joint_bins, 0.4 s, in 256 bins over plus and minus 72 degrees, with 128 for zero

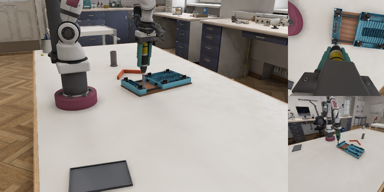R joints 11 12 126 -6 53 -134, 289 -34 908, -3 11 -99, 97 22 -1, 33. Camera -106 -1009 1186, 35 86 -38, 93 -38 0

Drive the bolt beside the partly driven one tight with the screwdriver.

128 128 128 128 128 128 3
